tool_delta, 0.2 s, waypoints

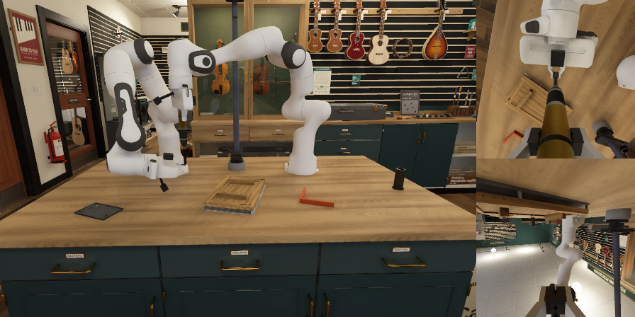R -232 324 1068, 92 17 36, -36 0 93, 1. L -221 120 1072, -1 100 0, -42 0 91, 31. Camera 463, 0 26 97, 100 1 0

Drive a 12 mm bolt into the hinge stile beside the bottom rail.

R499500500500500500499 L500500500500500500469
